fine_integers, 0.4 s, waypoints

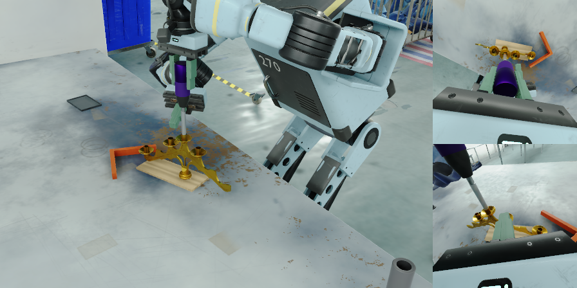R 488 23 896, 71 62 -34, 66 -76 0, 0. L 495 91 1034, 1 0 -100, 35 -94 1, 36. Base. Camera 1000 1012 1442, -48 -73 -48, -84 54 1
48802,2292,89645,-21423,-7988,-15022,0,49454,9067,103399,30864,5513,130,3579,0,0,0

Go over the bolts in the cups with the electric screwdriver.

48800,2296,89648,-21432,-7999,-15005,18,49034,8985,102804,30924,5495,238,31,-20,1,1
